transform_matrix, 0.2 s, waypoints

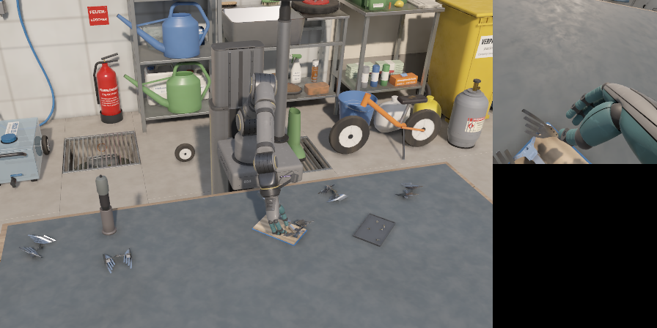R 573 -31 828, -4 50 -87, 76 -55 -35, 17, tips 13 24 105, 18 54 106, 3 54 105. Base. Camera 1788 -496 1843, -82 23 -52, 26 97 1
matrix: 0.650 0.759 -0.037 0.573 0.671 -0.550 0.497 -0.031 0.357 -0.348 -0.867 0.828; gripper: 0.017; thumb: 0.013 0.024 0.105; index: 0.018 0.054 0.106; middle: 0.003 0.054 0.105
base: 0.000 0.000 0.000

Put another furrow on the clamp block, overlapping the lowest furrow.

matrix: 0.650 0.759 -0.037 0.573 0.671 -0.550 0.497 -0.031 0.357 -0.348 -0.867 0.834; index: 0.018 0.055 0.105
